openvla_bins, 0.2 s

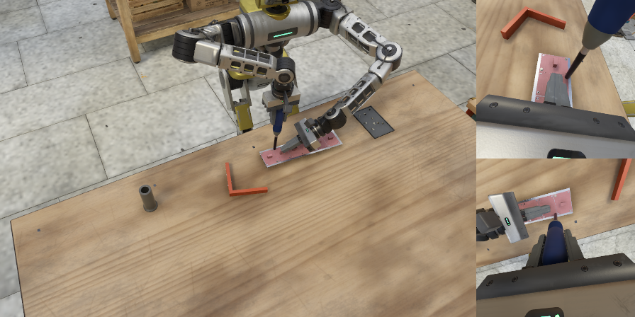R 135 -133 1275, 0 60 80, -94 28 -21, 32. L 168 -35 1375, -81 50 29, -27 -77 58, 0. Base. Camera 1876, 0 -60 -80

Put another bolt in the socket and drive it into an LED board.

129 121 118 128 128 128 0 128 127 127 128 128 128 0 128 128 128
